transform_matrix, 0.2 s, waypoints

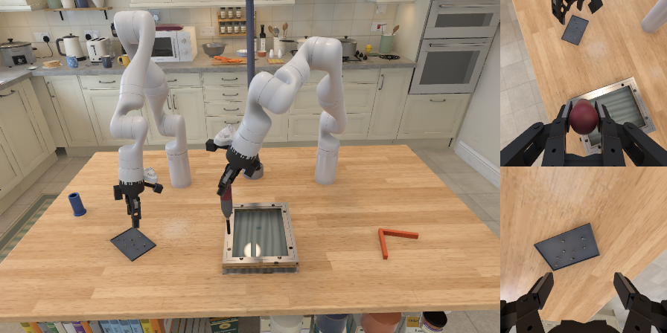R 454 -407 130, 17 -13 -98, 88 47 9, 85. L 520 -88 298, -14 -40 -91, -94 34 0, 34. Camera 1246 -21 798, -86 1 -52, 2 100 -2
right matrix: -0.448 0.878 0.167 0.454 0.874 0.469 -0.125 -0.407 -0.188 0.090 -0.978 0.130; gripper: 0.085
left matrix: -0.310 -0.940 -0.144 0.520 -0.851 0.342 -0.399 -0.088 0.424 -0.001 -0.906 0.298; gripper: 0.034

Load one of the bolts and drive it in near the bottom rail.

right matrix: -0.374 0.925 0.064 0.454 0.924 0.377 -0.056 -0.448 -0.076 0.038 -0.996 0.107
left matrix: -0.309 -0.940 -0.144 0.521 -0.852 0.341 -0.398 -0.088 0.423 0.000 -0.906 0.299; gripper: 0.000
